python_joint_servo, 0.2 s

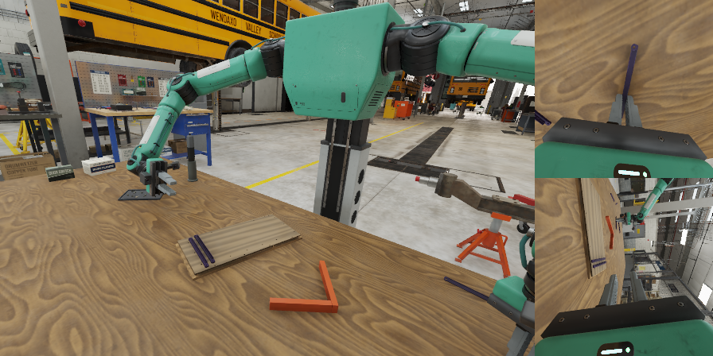R joints 61 53 -108 74 10 65 128, 550 -244 886, 5 100 -8, -9 9 99, 24. L joints 39 77 -77 95 -107 54 -9, 423 537 776, 0 1 -100, -54 -84 -1, 8. Torso joints 731. Base. Camera 883 384 1155, -74 -59 -33, -64 77 4
right.servo_j([1.068, 0.920, -1.882, 1.295, 0.171, 1.135, 2.232])
right.gripper.move(0.024)
left.servo_j([0.672, 1.336, -1.349, 1.663, -1.870, 0.945, -0.165])
left.gripper.move(0.008)
torso.move(0.731)
base.move(0.000, 0.000, 0.000)

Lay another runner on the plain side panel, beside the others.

right.servo_j([1.059, 0.919, -1.862, 1.308, 0.160, 1.123, 2.169])
left.servo_j([0.676, 1.346, -1.345, 1.678, -1.871, 0.954, -0.162])
left.gripper.move(0.004)
